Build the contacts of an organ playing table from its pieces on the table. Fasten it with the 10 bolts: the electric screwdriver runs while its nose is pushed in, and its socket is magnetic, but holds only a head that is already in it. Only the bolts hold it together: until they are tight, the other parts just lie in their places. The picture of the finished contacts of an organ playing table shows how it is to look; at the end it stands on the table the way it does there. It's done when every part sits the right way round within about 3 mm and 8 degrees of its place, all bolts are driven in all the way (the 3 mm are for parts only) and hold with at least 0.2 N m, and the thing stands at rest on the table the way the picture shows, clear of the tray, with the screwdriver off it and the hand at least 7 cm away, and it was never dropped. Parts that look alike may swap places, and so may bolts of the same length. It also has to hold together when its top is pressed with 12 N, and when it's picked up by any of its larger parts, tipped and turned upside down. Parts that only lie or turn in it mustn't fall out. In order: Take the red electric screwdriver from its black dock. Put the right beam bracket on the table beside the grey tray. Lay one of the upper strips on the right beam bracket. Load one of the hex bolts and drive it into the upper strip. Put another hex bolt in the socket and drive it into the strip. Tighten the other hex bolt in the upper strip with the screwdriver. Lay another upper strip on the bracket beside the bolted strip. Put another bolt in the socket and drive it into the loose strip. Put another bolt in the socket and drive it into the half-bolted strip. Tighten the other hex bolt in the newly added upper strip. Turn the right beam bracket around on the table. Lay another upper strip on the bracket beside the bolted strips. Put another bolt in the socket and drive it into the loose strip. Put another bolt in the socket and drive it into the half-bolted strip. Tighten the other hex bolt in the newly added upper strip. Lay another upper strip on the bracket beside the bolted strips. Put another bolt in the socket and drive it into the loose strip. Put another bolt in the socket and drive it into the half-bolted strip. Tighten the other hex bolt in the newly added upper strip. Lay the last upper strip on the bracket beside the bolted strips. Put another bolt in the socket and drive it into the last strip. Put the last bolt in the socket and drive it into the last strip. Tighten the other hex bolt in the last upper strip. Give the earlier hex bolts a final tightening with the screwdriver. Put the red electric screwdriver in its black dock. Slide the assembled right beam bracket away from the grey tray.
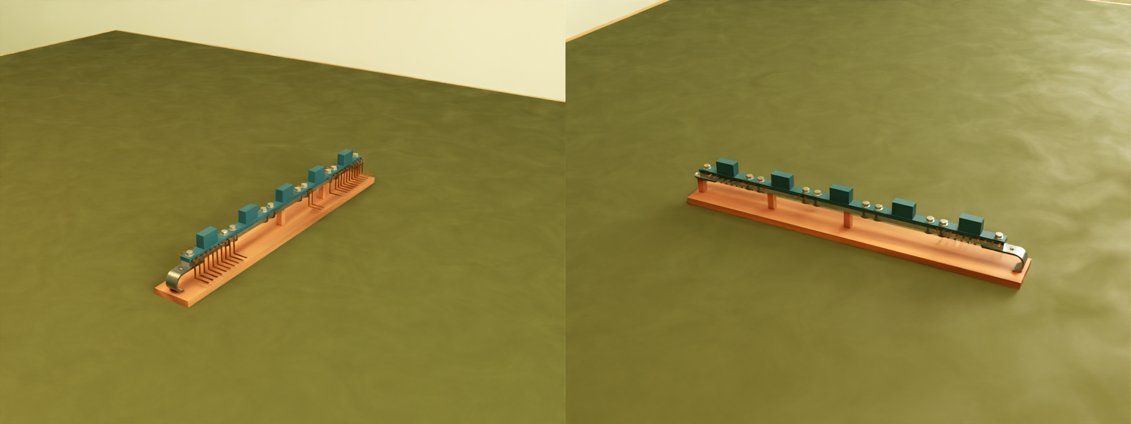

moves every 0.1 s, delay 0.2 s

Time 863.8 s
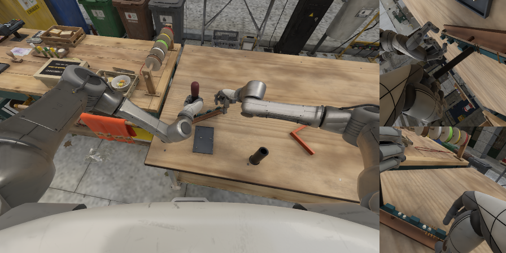C559 R540662377477597491458498591021t515525622i517577623m507547580r489543571e623587299 L500639378467508594406494468000t524431612i522455568m506457569r489459563e423579328 E500558

L488502494506500487500i500500498e493513492
L488503494506500487500
L489504494506500488500
L490503494506500489500m499494498
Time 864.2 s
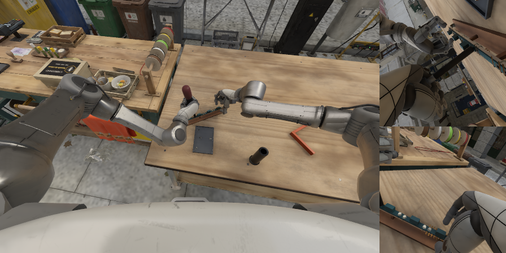C559 R540662377477597491458498591021t515525622i517577623m507547580r489543571e623587299 L495640376468507595406513468000t524431612i522455568m506457569r489459563e418584325 E500558

L492503495505500491500
L495502497503500494500
R500499499 L496500498502500496500
L498498498i500500498
